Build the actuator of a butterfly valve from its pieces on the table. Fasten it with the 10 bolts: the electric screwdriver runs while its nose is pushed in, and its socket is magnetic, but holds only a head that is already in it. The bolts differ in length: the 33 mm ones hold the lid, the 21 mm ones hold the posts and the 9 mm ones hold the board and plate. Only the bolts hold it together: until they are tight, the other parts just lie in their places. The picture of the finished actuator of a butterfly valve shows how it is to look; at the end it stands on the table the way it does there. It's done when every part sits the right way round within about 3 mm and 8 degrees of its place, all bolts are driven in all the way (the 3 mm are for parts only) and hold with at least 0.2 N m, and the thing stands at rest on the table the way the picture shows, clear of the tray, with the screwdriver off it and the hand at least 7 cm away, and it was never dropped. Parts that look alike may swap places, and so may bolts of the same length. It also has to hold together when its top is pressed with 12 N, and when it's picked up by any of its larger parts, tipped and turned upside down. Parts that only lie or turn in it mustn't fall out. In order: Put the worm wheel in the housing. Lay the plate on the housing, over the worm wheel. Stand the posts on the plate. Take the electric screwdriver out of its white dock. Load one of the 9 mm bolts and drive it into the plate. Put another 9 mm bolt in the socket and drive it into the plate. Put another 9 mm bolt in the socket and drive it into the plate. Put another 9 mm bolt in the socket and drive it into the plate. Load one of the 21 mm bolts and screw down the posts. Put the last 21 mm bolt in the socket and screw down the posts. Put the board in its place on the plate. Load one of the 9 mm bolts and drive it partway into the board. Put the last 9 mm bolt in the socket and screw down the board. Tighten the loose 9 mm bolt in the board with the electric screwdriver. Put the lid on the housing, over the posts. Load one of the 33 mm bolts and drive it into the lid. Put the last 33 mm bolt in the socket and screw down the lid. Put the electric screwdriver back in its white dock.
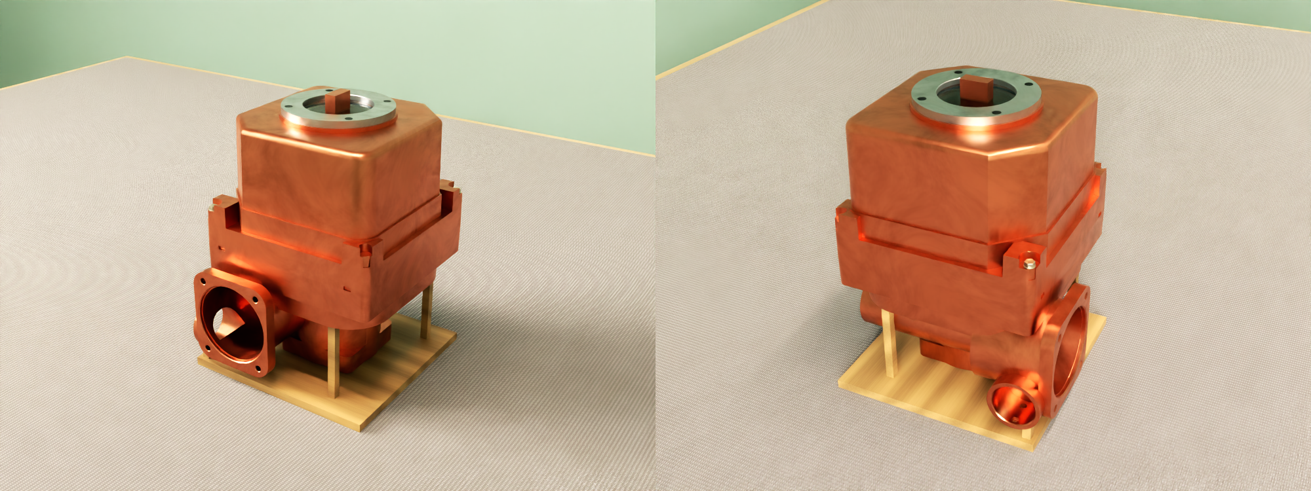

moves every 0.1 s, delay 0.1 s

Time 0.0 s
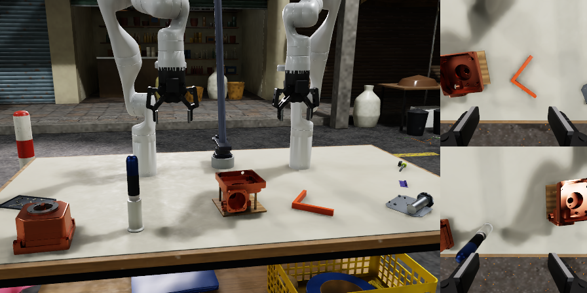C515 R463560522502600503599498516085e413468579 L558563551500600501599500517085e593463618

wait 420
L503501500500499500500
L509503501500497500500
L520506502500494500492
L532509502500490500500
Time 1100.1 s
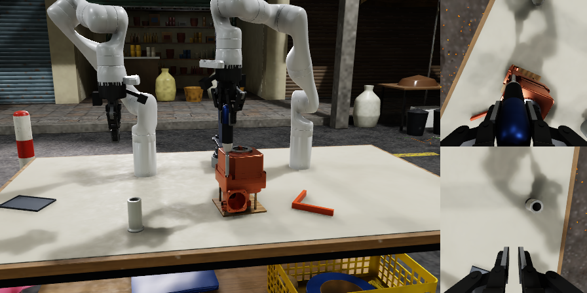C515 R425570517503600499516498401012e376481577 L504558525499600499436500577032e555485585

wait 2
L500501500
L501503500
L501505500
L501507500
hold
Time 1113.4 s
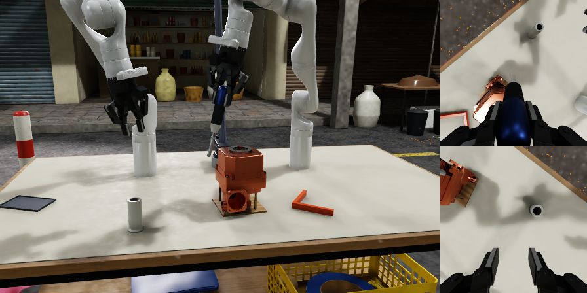C515 R439565518519598500429514431041e384474583 L499546528475597493414481548032e565476594

R514494502506527495500e506495505 L484515500507477515500
R514495503507527495504 L483514501508478515500
R512496504508527496500 L484515500508479515500
R514495504508526496500 L486515500509481514500
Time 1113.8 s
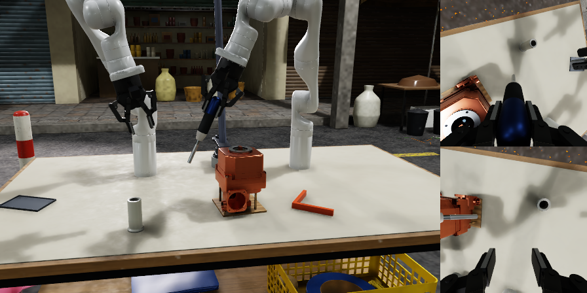C515 R446563519526597502407525472049e389471586 L491554528456589492411456511032e571473597

R513496503509526496500 L489512500508484512500
R513496503510526496500 L490509500507487510500
R514495503510526496500 L493505500504491507500
R513495502510526496504e503498502 L496503500502495504500
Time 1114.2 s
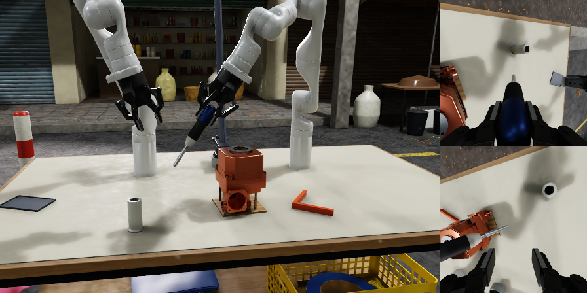C515 R451561519532595504406531513049e393469587 L487558528445583491418444489032e574473596

R513495503511525496500 L498501500501497502500
R513495503512525496500 L499499500501499501500
R513495503512525496497 L500499500
R514495504512525496500
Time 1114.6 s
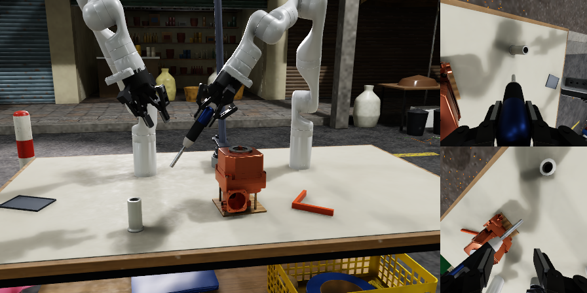C515 R455559520539592506420531552051e395468588 L486559528444582491419443486032e574473596

R513495504513525497500
R513494503514524497500
R513494503514524497500
R514495502514524497500
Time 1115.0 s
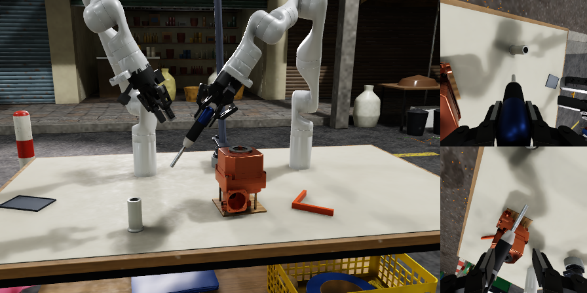C515 R460557521545589508443522579050e397467589 L486559528444582491419443486032e574473596

R514495503514522497500
R512496502514521497500
R513499503512518497500
R513504503510514498500
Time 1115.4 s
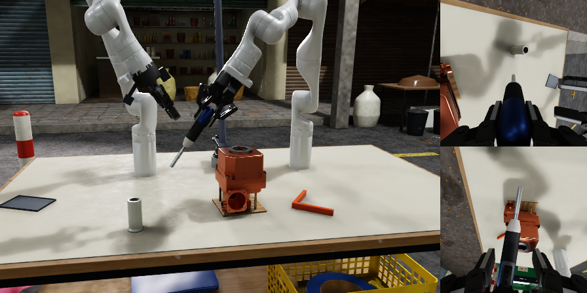C515 R465556523552585510472505596050e400466590 L486559528444582491419443486032e574473596

R512508502506508499500e499502496
R510510501
R506507501500501500500
R502503500
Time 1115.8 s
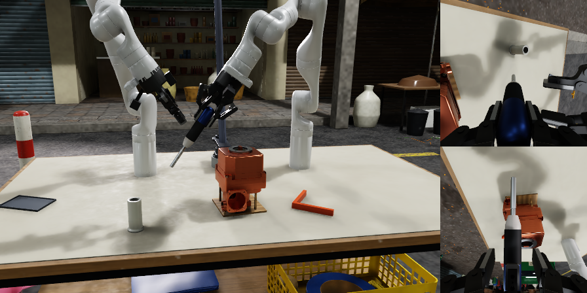C515 R470560524554583511483498598050e401466588 L486559528444582491419443486032e574473596

hold
hold
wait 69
R502503500
R505506501501500499500
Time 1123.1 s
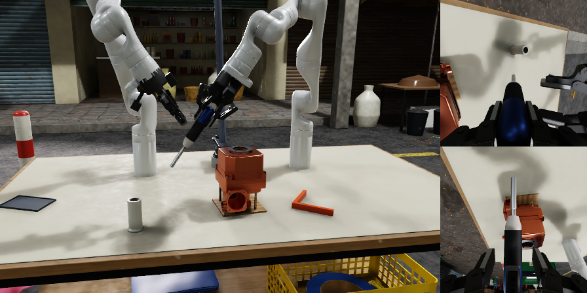C515 R470560524554584510483499599050e401466588 L486559528444582491419443486032e574473596

R509511502
R512514501
R514516502
R512516502
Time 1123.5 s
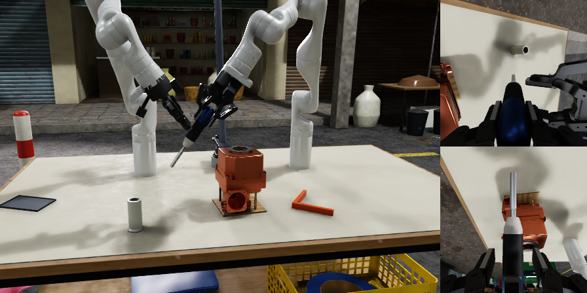C515 R474565524555583512483498598050e401467585 L486559528444582491419443486032e574473596

R510514502
R507510501
R504506501
hold
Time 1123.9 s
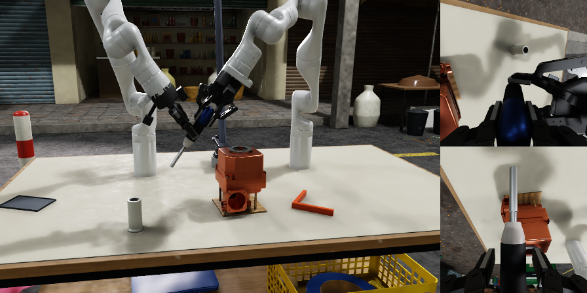C515 R478571525555583512483498598050e402469581 L486559528444582491419443486032e574473596

hold
R499499500500500500460
R500499500500500500460
R500500500500500500460
R500500500
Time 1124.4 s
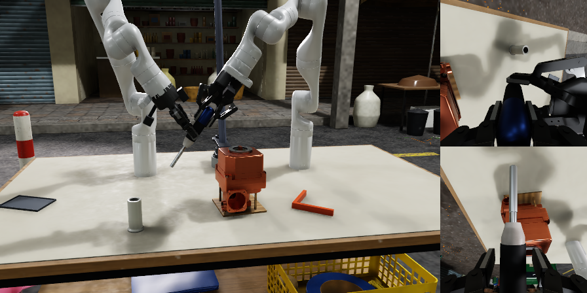C515 R478570525555583512483498598043e402469582 L486559528444582491419443486032e574473596

R500500500500500500468 L500499499499500501500
hold
hold
hold
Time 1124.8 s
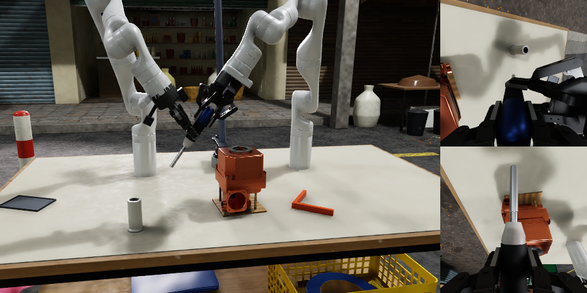C515 R478570525554583511483498599032e402468582 L486559528444582491419443486032e575473596

hold
hold
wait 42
L500500500500500500518
hold
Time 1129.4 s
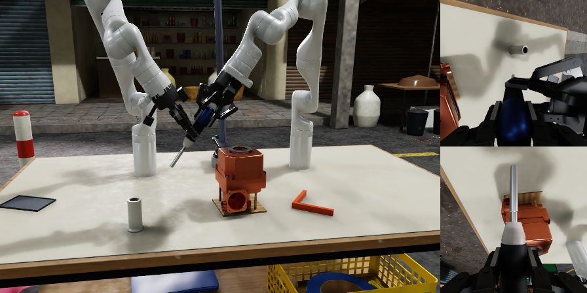C515 R478570525555583511483498599032e402469582 L486559528443582491419443487032e575473596

hold
hold
hold
hold
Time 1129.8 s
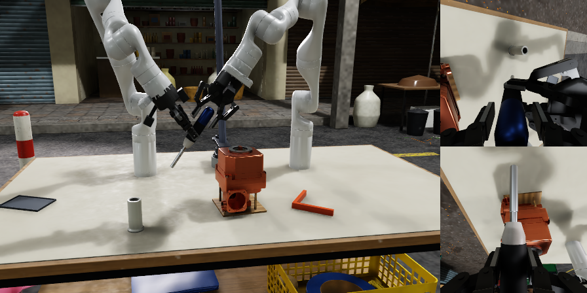C515 R478571525555583512483498598032e402469581 L486559528444582490419443487050e575473596

L501499501
L504494501
L509486501
L515477502
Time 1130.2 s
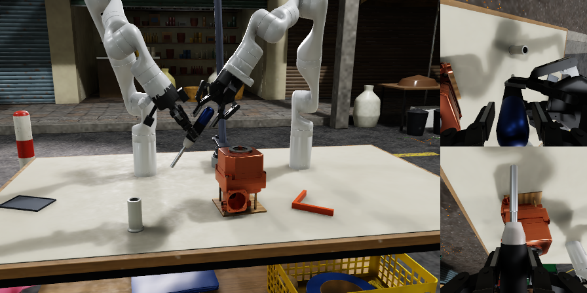C515 R478571525555583511483498598032e402469581 L488556528444582490419443487050e576472597

L519472503
L523472503
L529478504501500498500
L541491507501500495500
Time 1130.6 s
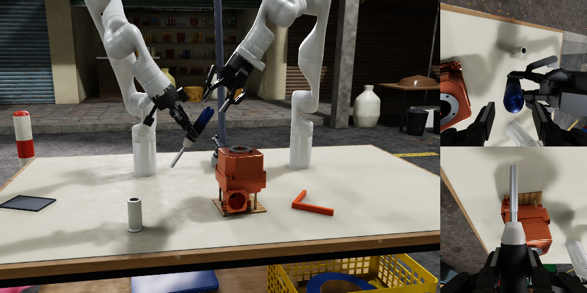C515 R478571525555583511483498598032e402469581 L498545529444582490419443486050e580468604

R498499499501500499500 L551504508501500493500
R493500496501500497500 L556511508502500492500
R485502490501500494500 L555512509502500492500
R473505483502500489500 L554512508502500492500
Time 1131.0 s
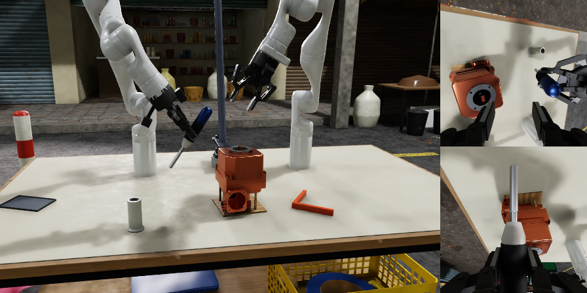C515 R475571523558581512483498598032e399470580 L520548533453588491413453485050e586465611

R463506477502501485500e450529477 L555513507502500492500
R456508474503501481500 L555512508502501492500
R455508473503500480500 L555511509501501492500
R454509472503500480500 L556512509502500491500
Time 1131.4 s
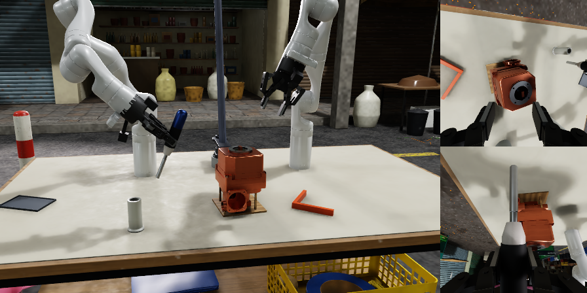C515 R458575513576563514483499598032e376485570 L543553536464593493408463485050e590463615

R456508472503500480500 L555512508502500491500
R458507473503500482500 L554514508502500492500
R464507477503500485500 L553514507501500492500
R477507485502500490500 L552513508501500492500
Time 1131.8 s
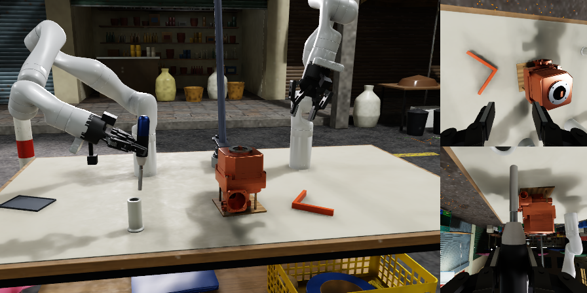C515 R442577503589543516483500598032e362503562 L564558539473596495405473484050e592463618

R490507492501500494500 L553511508502500492500
L555510509502500491500
L556511509502500491500
R501499500 L555512509501500492500
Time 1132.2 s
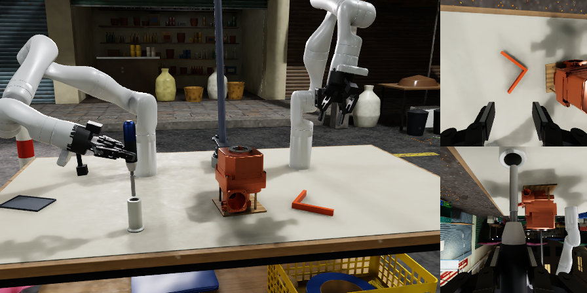C515 R437580500592536516483500599032e356514558 L586562542485599497402485484050e594463619

L554512508501500492500
L550510508501500492500
L544508507501499493500
L531506505501500495500
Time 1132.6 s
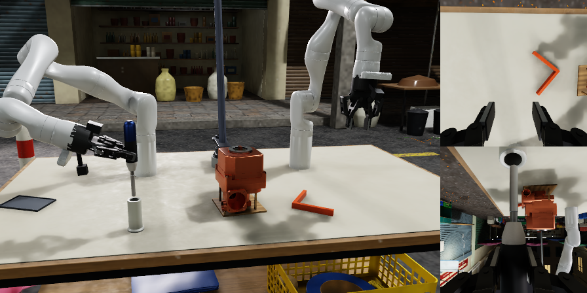C515 R437580500592537516483500599032e356513558 L611567546497600498401496484050e598463619

L520504503501500497500
L509501501500500498500
hold
hold
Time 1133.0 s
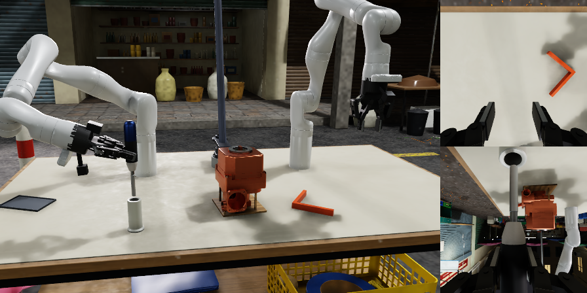C515 R437580500592537516483500598032e356513558 L616568547499600499401499484050e599463618

hold
hold
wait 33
R500500500
R501504500
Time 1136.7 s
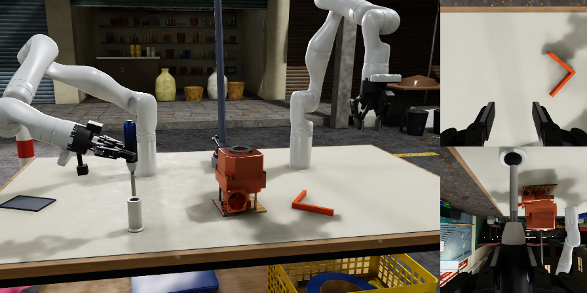C515 R437580500592537516483500598032e356513558 L616568547500600499401500484050e598463619

R501511499
R501522500e494516494
R500530500
R500535500
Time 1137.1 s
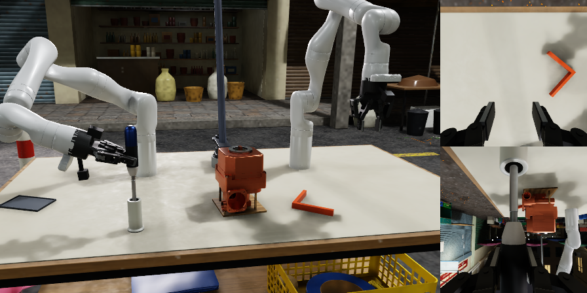C515 R438587499592537516482500598032e354519556 L616568547500600499401500484050e598463619

R500535498
R500529499
R500522500
R500514500
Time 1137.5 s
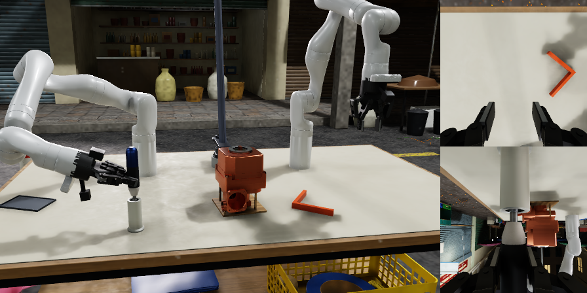C515 R438599499592536516483500598032e353526553 L616568547500600499401500484050e598463619

R500510500
R499505500
hold
hold
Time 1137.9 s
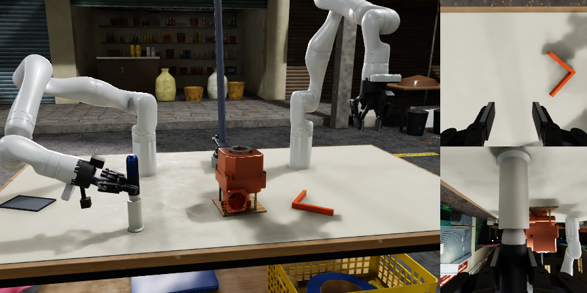C515 R438604499592537516483500598032e353529552 L616568547500600499401500484050e598463619

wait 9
R501500499500500500518
hold
hold
hold
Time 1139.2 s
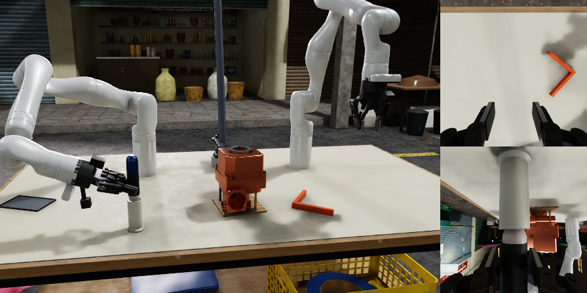C515 R438604499592537517482500598050e354529552 L616568547500600499401500484050e598463619

R499501500
R495499500
R490497499
R481493497
